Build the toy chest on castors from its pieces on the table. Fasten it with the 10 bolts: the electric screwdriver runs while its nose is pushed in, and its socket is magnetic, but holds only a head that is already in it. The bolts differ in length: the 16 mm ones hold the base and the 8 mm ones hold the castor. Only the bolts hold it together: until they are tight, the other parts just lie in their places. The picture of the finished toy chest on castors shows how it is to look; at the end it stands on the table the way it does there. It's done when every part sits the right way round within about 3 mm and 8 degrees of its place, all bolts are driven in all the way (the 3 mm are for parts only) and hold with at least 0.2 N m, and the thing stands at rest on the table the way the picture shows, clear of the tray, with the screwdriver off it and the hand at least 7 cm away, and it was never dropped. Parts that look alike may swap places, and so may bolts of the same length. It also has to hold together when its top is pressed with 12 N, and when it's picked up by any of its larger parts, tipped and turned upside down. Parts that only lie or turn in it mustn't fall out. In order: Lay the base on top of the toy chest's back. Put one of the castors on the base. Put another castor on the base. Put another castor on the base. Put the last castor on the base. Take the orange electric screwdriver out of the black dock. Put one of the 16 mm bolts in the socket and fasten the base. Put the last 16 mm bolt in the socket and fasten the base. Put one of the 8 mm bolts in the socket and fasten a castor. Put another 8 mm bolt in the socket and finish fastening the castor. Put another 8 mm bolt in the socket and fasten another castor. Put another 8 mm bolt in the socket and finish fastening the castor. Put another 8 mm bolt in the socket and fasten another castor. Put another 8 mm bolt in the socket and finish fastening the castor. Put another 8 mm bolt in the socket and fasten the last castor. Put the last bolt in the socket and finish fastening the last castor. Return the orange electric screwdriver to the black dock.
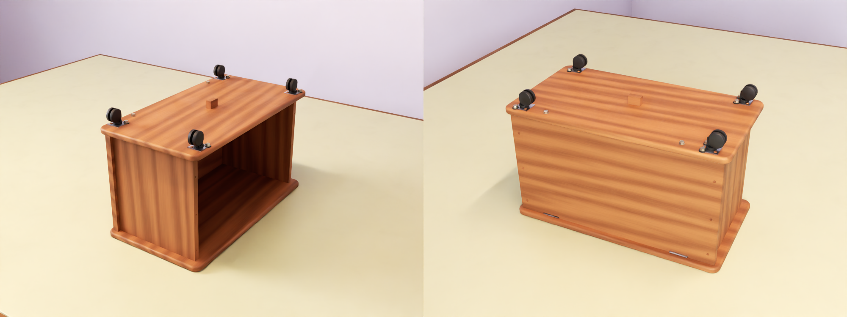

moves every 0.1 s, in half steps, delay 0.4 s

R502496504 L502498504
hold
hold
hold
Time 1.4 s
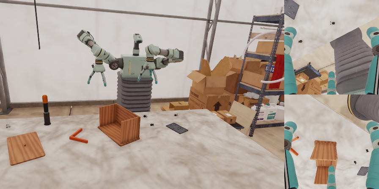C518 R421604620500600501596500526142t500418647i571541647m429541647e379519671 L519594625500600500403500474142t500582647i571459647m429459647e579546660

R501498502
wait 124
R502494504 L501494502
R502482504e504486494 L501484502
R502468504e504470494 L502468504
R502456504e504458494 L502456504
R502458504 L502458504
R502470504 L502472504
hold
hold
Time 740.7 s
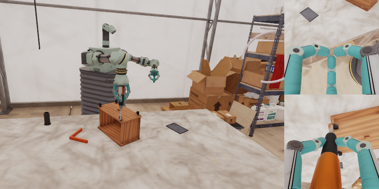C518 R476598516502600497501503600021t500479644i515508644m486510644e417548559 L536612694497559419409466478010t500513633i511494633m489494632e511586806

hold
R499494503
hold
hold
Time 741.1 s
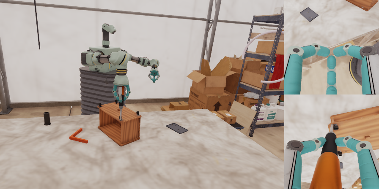C518 R476599516502600497501503600021t500479644i515508644m486510644e417548559 L536612694497559419409466478010t500513633i511494633m489494632e511586806

hold
hold
hold
R498496505
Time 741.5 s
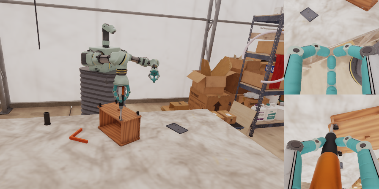C518 R476599516502600497501503600021t500479644i515508644m486510644e417548559 L536612694497559419409466478010t500513633i511494633m489494632e511586806

R498500505
R498504505
R497508503
R496514502501500502500t500522488i473486480m527483479
R496520500t500517491i479489486m521486485
R496526500t500509496i488494493m512492493
R493530499502502504500t500501500i499499500m502499500
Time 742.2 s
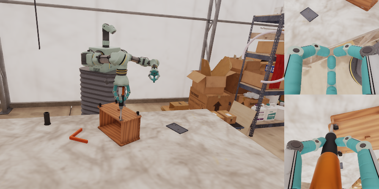C518 R476599516502600497501503600021t500479644i515508644m486510644e417548559 L536612694497559419409466478010t500513633i511494633m489494632e511586806

R492534497t500499500i501500500m499501500
R491538495t500498500i502501500m498501500
R492542490500500504500t500497500i503502500m497502500
R493544488t500493501i508506501m491505501
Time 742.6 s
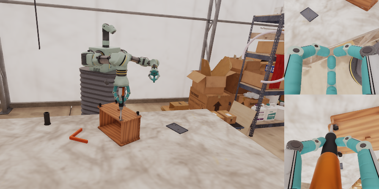C518 R476600516502600497500503600022t500478644i516508644m485510644e418549559 L535612694497559419409466478010t500513633i511494633m489494632e511586806

R492546486498500505500t500493501i507505502m492504501
R492546486t500496501i506505502m493503501
R490548487498502505500t500502501i500501502m500499501
Rt500502501
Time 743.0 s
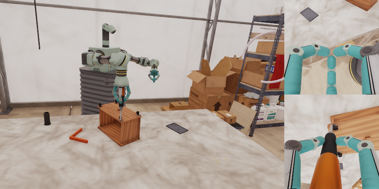C518 R476601517502600496501504600027t500475645i518508644m483511644e418549559 L535612695497559419409466478010t500513633i511494633m489494632e511586806

Rt500503501m502498501
Rt500502500i496498499m503498500
R489546489502500504500t500510497i487493495m511493496
Rt500501500i500501500m500500501
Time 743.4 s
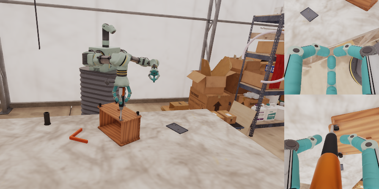C518 R476601516502600495500505600042t500470646i525514646m475515646e419550559 L535612695497559419409466479010t500513633i511494633m489494632e511586805

Rt500503501i499499501m502499501
Rt500501500i498499500m503498499
Rt500516493i480488489m520488488
R488542492t500527485i468481477m532481476
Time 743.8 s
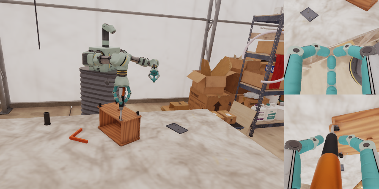C518 R476601516502600494501506600032t500474646i520511645m480512646e419550559 L535612695497559419409466478010t500513633i511494633m489494632e511586805

Rt500530482i464479471m536479471
R489542489t500530482i464480470m536479470
R489544489t500530481i465480470
hold
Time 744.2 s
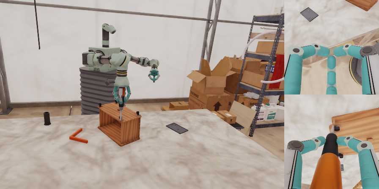C518 R476601516502600494500506600025t500478646i517510645m483510645e419550559 L535612695497559419409466478010t500513633i511494633m489494632e511586805

hold
hold
hold
R490544491
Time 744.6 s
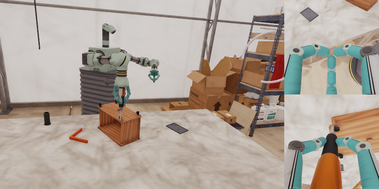C518 R476601516502600494500506600022t500480645i515509645m484510645e419550559 L535612695497559419409466478010t500513633i511494633m489494632e511586805

hold
R490544491
hold
hold
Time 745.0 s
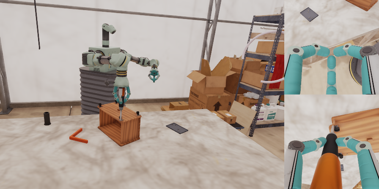C518 R476601516502600494500506600022t500480645i515509645m484510645e419550559 L535612695497559419409466478010t500513633i511494633m489494632e511586805

hold
hold
hold
hold
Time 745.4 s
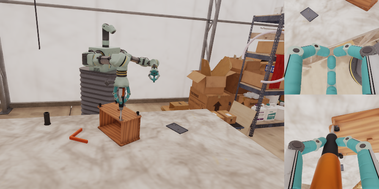C518 R476601516502600494500506600022t500480645i515509645m484510645e419550559 L535612695497559419409466478010t500513633i511494633m489494632e511586805

hold
hold
R490544491
R490546491
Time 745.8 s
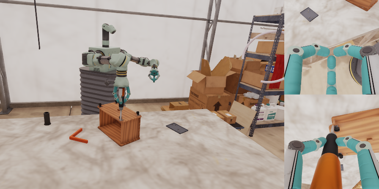C518 R476601516502600495500505600022t500480645i516509645m484510645e419550559 L535612695497559419409466478010t500513633i511494633m489494632e511586805

hold
hold
hold
hold
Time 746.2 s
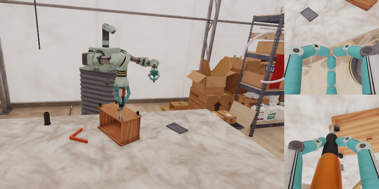C518 R476601516502600495500505600022t500480645i516509645m484510645e419550559 L535612695497559419409466478010t500513633i511494633m489494632e511586805

hold
hold
hold
hold
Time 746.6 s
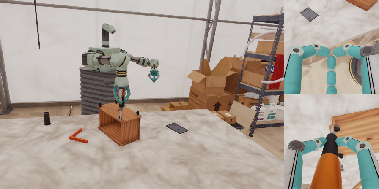C518 R476601516502600494500506600022t500480645i516509645m484510645e419550559 L535612695497559419409466478010t500513633i511494633m489494632e511586805

hold
hold
hold
hold
